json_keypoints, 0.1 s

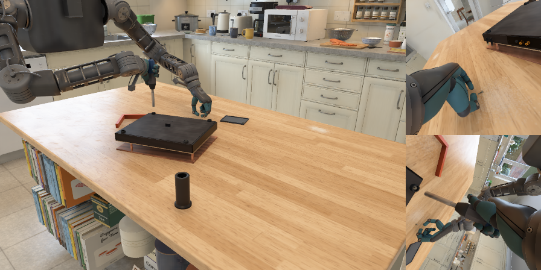R 409 193 229, 31 89 -32, -95 32 -3, 0, tips 65 96 78, 21 32 75, 5 29 62, -11 31 64. L 458 358 13, 3 -14 -99, -100 -6 -2, 3, tips 17 -34 106, 18 -60 108, 7 -43 74, -10 -40 66. Base. Camera 1432 -708 521, -62 69 -38, 75 67 -1
{"right": {"points": [371.2, 85.3, 267.3, 418.3, 189.4, 229.1, 399.4, 195.8, 228.5], "thumb": [65.3, 96.3, 78.2], "index": [21.4, 32.0, 75.4], "middle": [5.4, 28.8, 62.1], "ring": [-11.2, 30.8, 64.2]}, "left": {"points": [454.5, 373.9, 132.3, 446.0, 357.0, 13.2, 469.3, 358.4, 13.6], "thumb": [17.3, -33.7, 106.0], "index": [18.0, -60.4, 107.9], "middle": [6.6, -43.4, 73.9], "ring": [-9.7, -40.0, 65.9]}, "base": [0.0, 0.0, 0.000]}

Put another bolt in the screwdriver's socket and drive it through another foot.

{"right": {"points": [371.5, 85.3, 268.2, 418.5, 189.2, 229.6, 399.5, 195.6, 229.0], "thumb": [64.7, 95.7, 80.0], "index": [21.5, 32.4, 70.2], "middle": [5.0, 32.2, 58.2], "ring": [-11.0, 33.2, 59.9]}, "left": {"points": [455.6, 368.3, 128.2, 447.2, 351.3, 9.2, 470.2, 352.7, 9.6], "index": [17.7, -60.3, 107.9], "middle": [6.5, -43.6, 74.2], "ring": [-9.7, -40.0, 66.0]}}
